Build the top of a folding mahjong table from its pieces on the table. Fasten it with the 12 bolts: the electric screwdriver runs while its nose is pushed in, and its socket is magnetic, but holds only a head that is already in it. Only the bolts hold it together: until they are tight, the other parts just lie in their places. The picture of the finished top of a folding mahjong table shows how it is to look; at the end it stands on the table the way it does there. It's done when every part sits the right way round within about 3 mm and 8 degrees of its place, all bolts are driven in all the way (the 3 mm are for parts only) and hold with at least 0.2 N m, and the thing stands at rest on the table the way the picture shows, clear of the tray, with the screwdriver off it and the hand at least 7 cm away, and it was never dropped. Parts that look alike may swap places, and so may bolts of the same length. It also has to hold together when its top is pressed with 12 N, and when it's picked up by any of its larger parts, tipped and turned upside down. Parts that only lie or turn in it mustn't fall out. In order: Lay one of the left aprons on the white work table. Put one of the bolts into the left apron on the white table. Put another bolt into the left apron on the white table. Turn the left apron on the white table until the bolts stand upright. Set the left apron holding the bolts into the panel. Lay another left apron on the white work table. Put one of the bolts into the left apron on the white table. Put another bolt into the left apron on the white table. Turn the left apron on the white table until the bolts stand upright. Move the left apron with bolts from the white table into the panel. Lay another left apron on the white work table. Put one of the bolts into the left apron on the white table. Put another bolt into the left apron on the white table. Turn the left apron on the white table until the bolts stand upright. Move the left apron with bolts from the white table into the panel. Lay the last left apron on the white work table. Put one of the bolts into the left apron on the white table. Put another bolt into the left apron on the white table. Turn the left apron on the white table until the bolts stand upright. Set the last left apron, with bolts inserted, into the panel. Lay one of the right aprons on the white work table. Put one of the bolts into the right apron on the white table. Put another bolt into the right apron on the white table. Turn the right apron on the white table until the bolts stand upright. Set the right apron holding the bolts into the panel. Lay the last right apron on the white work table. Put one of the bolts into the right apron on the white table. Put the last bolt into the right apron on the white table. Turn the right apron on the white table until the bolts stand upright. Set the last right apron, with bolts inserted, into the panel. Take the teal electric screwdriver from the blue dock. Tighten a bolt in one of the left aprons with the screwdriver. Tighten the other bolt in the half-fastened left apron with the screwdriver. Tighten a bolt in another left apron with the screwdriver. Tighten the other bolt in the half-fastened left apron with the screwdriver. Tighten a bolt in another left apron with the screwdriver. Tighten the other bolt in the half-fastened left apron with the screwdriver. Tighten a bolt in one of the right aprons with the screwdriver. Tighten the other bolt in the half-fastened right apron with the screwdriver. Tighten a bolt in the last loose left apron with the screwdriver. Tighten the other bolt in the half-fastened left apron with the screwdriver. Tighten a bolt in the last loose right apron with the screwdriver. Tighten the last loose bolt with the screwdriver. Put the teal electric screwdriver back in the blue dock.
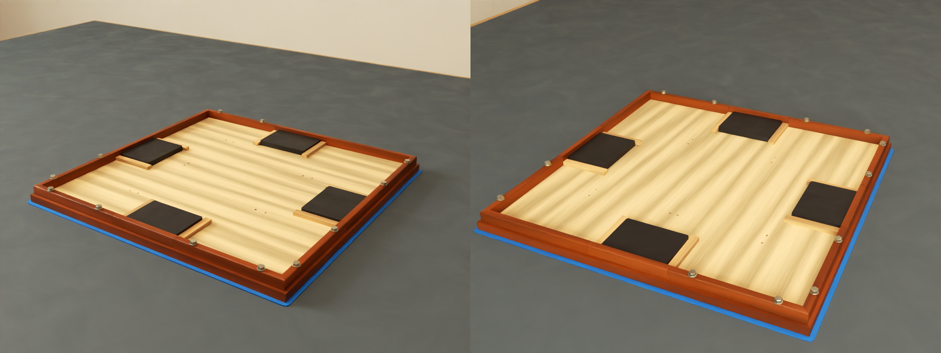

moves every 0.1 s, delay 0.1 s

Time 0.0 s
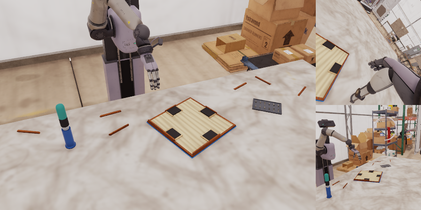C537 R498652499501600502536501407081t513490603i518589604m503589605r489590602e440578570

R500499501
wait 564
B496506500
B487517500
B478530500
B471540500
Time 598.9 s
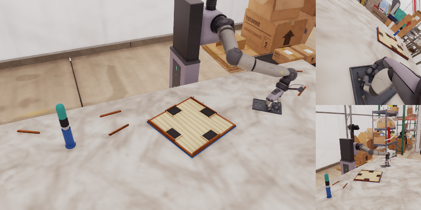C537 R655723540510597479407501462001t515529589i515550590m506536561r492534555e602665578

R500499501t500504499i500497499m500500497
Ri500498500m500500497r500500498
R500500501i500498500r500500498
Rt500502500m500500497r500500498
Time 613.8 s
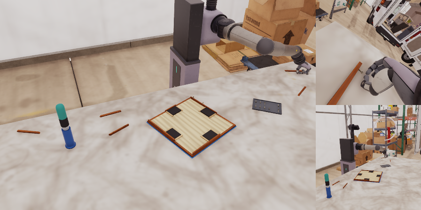C537 R727723632500599514600501495000t515532590i516546592m505537562r492534555e642655591

Rt500503500
R499499501t500502500i500499500
R499499502t500502498i501497497m500500499r500500499
R499499503t500503498i501495497m500500497r500500497
R499499505
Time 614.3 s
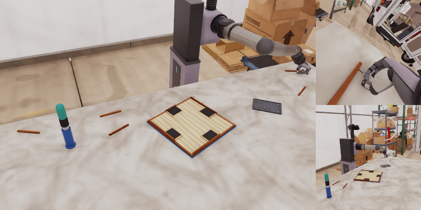C537 R727723632500599514600501495000t514534590i516543592m505537561r492534555e642655591

R500499507m500500497r500500498
R500499508m500500497r500500498
R500499507r500500498
R499499507m500500498
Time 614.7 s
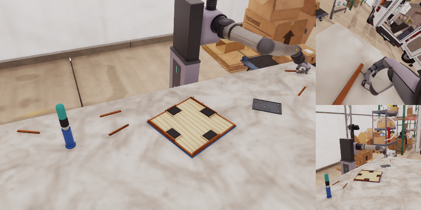C537 R727723635500599514600501495000t514534590i516542592m505537557r492534552e643655592

R499499506r500501498
R499499505
R499499504
hold
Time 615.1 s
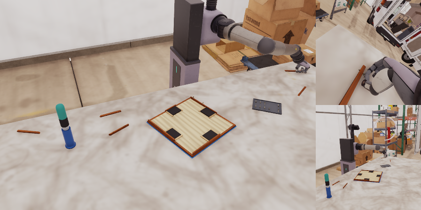C537 R727723636500599514600501495000t514534590i516542592m506537556r492535549e643655592

R499499500
R500500498
hold
hold
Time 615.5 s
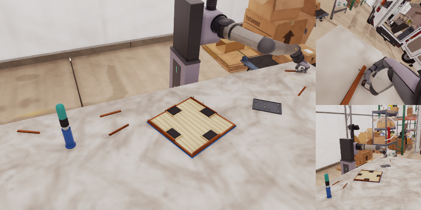C537 R727723636500599514600501495000t514534590i516542592m506537556r492535549e643655592

R499499500
hold
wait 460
R500497501
R499492500
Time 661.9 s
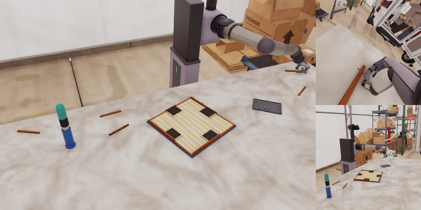C537 R727723636500599514600501495000t514534590i516542592m506537556r492535549e643655592

R498487495i501497498
R494483483501502500500t501500499i500501499m500500502r500499502
R491484468502503501500t500496500i499507500m500500505r500499505
R487489454503505501500t500494500i499509500m500500505r500499505
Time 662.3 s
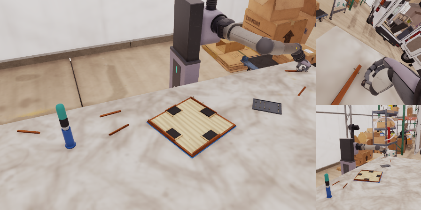C537 R726719633500599514600501494000t515533590i516543591m506537557r492534550e641655590

R485495445503505501500i499507500m500500502r500500504
R485498441503506501500m500500502r500500502
R485498440502506502500t500498500
R485498440503506502500
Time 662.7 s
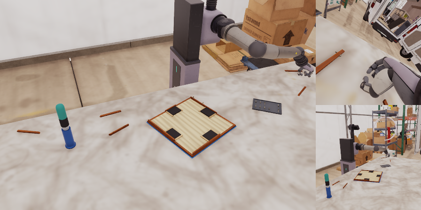C537 R722717614499598518599503488004t514528590i515551591m506537561r492534555e630656584

R485498440503506502500
R484498440503506501500
R484498440502506501500
R484498441503506501500
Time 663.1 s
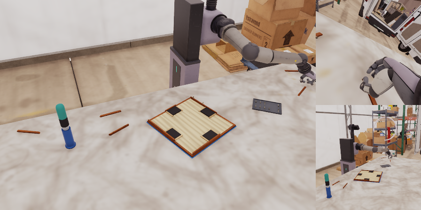C537 R717717593499598522598505481005t514527590i515552591m506537562r492534555e621658581

R485498441503506501500
R485498442503506501500
R485499445502506501500
R487499452502505501500
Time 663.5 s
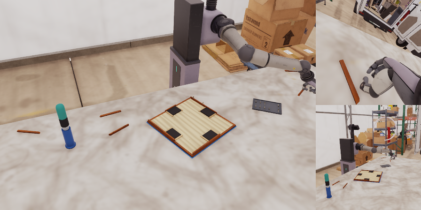C537 R712716572500597525596507474005t514527590i515552591m506537562r492534555e617660580

R489499462501504501500
R493498474501503500500
R496499485
R498499493
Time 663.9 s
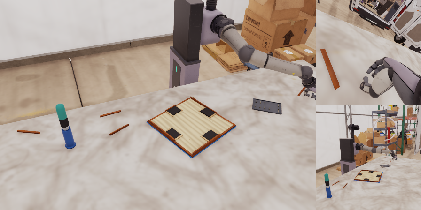C537 R709716559500596528595508470005t514527590i515552591m506537562r492534555e617661580

hold
hold
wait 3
B494500500
B483500500
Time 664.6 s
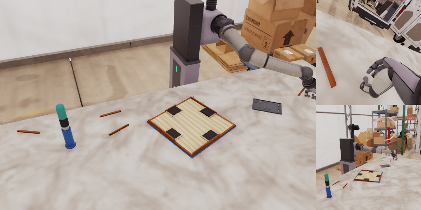C537 R709716558501596527595508470005t514527590i515552591m506537562r492534555e617661580

B470500500
B458501500
R497498500500500500500 B448501500
B440501500
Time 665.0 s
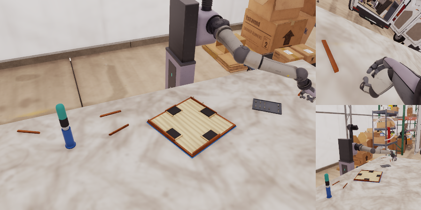C537 R696716553500596527595508470005t514527590i515552591m506537562r492534555e601661574

B436500501
B435500501
B437501500
B441501500
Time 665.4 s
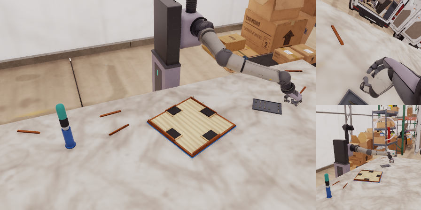C537 R671716543500596527595509470005t514527590i515552591m506537562r492534555e577660564

B447501500
B457500500
B469500500
B482500500
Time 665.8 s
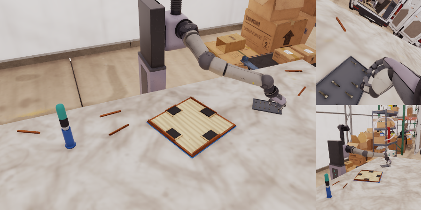C537 R652716537500596527595508470005t514527590i515552591m506537562r492534555e562660559

hold
hold
hold
hold
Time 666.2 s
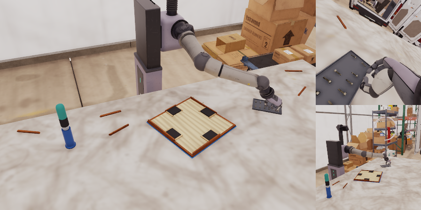C537 R649716535500596527595509470005t514527590i515552591m506537562r492534555e558660557

hold
hold
hold
hold
hold
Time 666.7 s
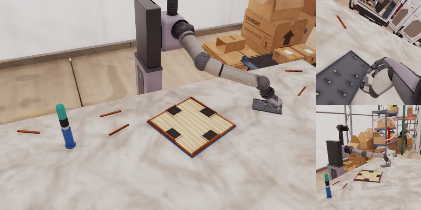C537 R649716535500596527595509470005t514527590i515552591m506537562r492534555e558660557

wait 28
R500501504500502500500
R500505510500504500500
R501511514500506500500
R501516517500507500500
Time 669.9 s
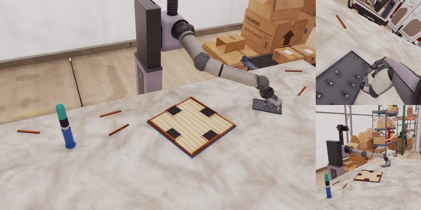C537 R649718537501596527594509466005t514527590i515552591m506537562r492534555e557660557

R501516514500506500500
R500512509500504500500
R500507504
R500503501
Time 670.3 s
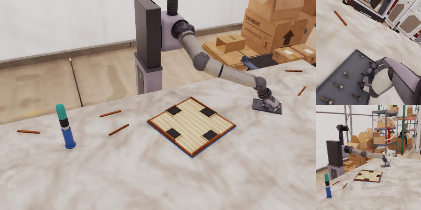C537 R649722541502596527592509461005t514527590i515552591m506537562r492534555e556660557

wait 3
Ri499501501
hold
Ri499502502
hold
R500501501499500501500
Rt500501500i500500501
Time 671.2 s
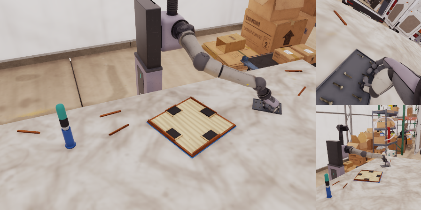C537 R649723541503596527592509461005t514527590i515551591m506537562r492534555e556660557

Rt500504499i500498499m500500499r500500499
Rt501505498i501496498m500500497r500500497
R499501501t501506498i501495498
Rm500500497r500500498
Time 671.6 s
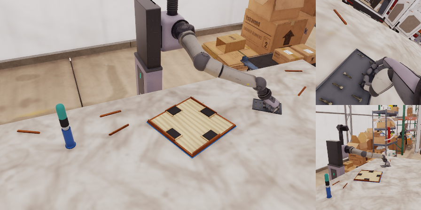C537 R650723541502596527591509461000t515530589i516548590m506537560r492534553e557660557

Rt500504499i500497500m500500497r500500498
Rr500500498
R500500501i500498500m500500497r500500498
Rt500501500i500499500r500500498
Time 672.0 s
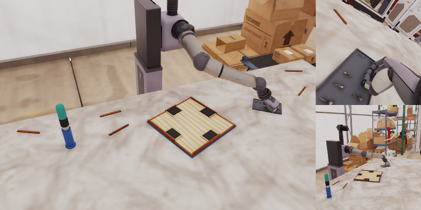C537 R649723541502596527591509461000t515534588i516546590m506537557r492534551e556660557

Rt500500501i500499501m500500498r500501498
Rt500499501i500500501
Ri500501501m500500501r500501500
Rm500500503r500500502
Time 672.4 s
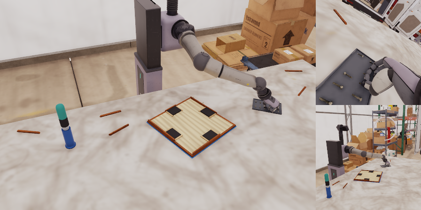C537 R649723541502596527591509461000t515533589i516545590m506537555r492535549e557660557

Rr500500503
R500501501m500500503r500499503
Rt500499501m500500503
hold
